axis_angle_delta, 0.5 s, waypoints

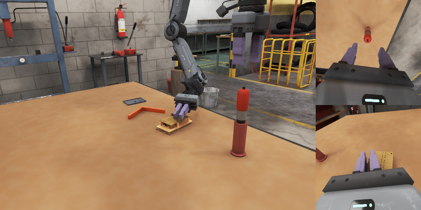R 344 46 62, 81 51 -29, 53 -85 0, 14. L 287 300 303, 0 0 -100, -100 -3 0, 62. Base. Camera 819 714 400, -47 -82 -33, -86 51 -4

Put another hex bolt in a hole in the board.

right position: 0.0 -3.5 3.2; rotation: 0.22 0.95 -0.22 9.3
left position: 0.0 0.0 0.0
base: 0.0 0.0 0.0
